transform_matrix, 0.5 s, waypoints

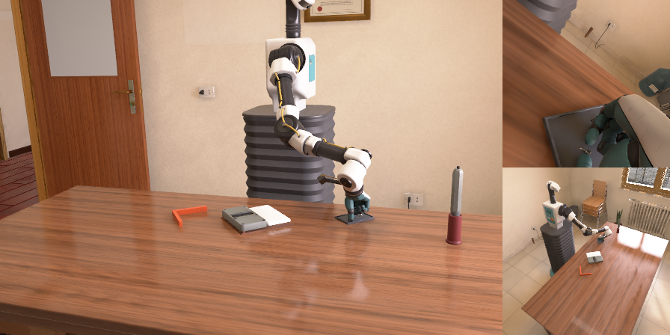R 343 -450 -1, 0 0 -100, -1 100 0, 4, tips 17 33 106, 18 60 108, 6 44 74, -9 40 66, -21 39 60. Base. Camera 704 -2191 653, -38 89 -25, 92 38 -4
matrix: -1.000 -0.008 -0.001 0.343 -0.008 1.000 0.001 -0.450 0.001 0.001 -1.000 -0.001; gripper: 0.004; thumb: 0.017 0.033 0.106; index: 0.018 0.060 0.108; middle: 0.006 0.044 0.074; ring: -0.009 0.040 0.066; little: -0.021 0.039 0.060
base: 0.000 0.000 0.000

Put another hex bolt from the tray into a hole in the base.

matrix: -1.000 -0.007 -0.001 0.343 -0.007 1.000 0.001 -0.450 0.001 0.001 -1.000 -0.002; gripper: 0.000; thumb: 0.017 0.038 0.106; index: 0.019 0.053 0.108; ring: -0.009 0.040 0.065; little: -0.021 0.039 0.059
